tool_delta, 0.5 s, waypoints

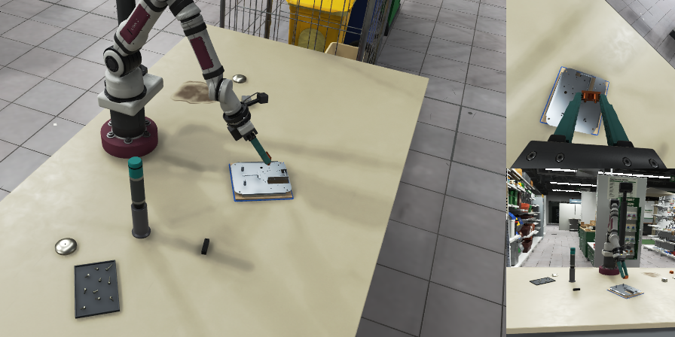R 95 952 1197, 51 86 2, 30 -15 -94, 35. Camera 1820, 4 64 77, 100 -7 0

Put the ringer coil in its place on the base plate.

R495482524504509526467
